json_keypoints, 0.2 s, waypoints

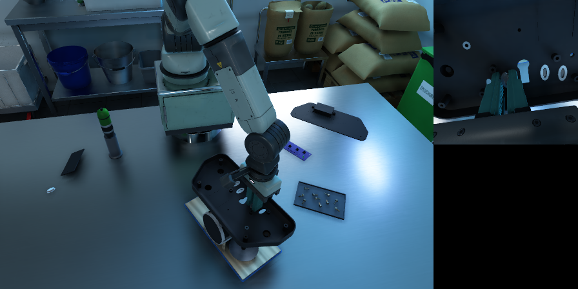R 468 82 882, -1 -1 -100, -91 -41 2, 11. Camera 883 -114 1517, -70 16 -69, 20 98 2
{"arm": {"points": [469.7, 83.5, 1001.5, 482.7, 88.4, 881.3, 454.0, 75.6, 881.7]}}

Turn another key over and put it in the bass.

{"arm": {"points": [469.7, 83.4, 1001.5, 481.1, 87.6, 881.3, 455.6, 76.3, 881.7]}}
